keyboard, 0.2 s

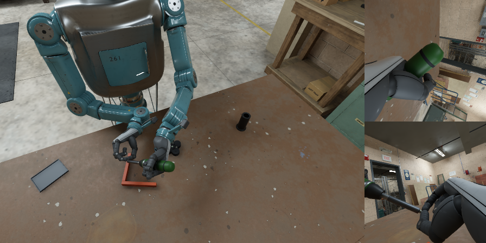R -181 643 306, 23 30 -93, -76 -54 -36, 0, tips 17 40 106, 19 52 108, 7 44 67. L -105 517 217, -63 -42 -66, -15 -76 63, 0, tips 35 -64 102, 20 -38 67, 6 -38 66. Base. Camera 744, 2 79 61, 100 -3 0

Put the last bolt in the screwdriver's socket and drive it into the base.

-
